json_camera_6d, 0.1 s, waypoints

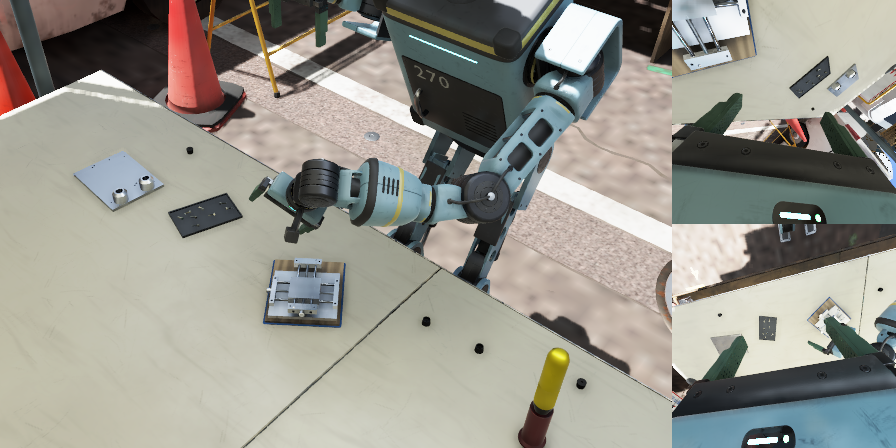R -75 -383 1458, 0 74 67, 75 44 -49, 110. L -116 -24 1499, -41 23 88, -80 -55 -23, 110. Base. Camera 1136, 0 -74 -67
{"right": {"position": [-0.075, -0.383, 1.458], "rotation": [0.663, -0.498, 0.559, 0.749, 0.445, -0.492], "gripper": 0.110}, "left": {"position": [-0.116, -0.024, 1.499], "rotation": [-0.436, 0.799, -0.415, -0.800, -0.555, -0.229], "gripper": 0.110}, "base": [0.000, 0.000, 0.000]}

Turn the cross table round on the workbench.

{"right": {"position": [-0.074, -0.385, 1.458], "rotation": [0.663, -0.499, 0.557, 0.748, 0.446, -0.491], "gripper": 0.110}, "left": {"position": [-0.102, 0.017, 1.495], "rotation": [-0.313, 0.792, -0.525, -0.904, -0.417, -0.091], "gripper": 0.110}, "base": [0.000, 0.000, 0.000]}
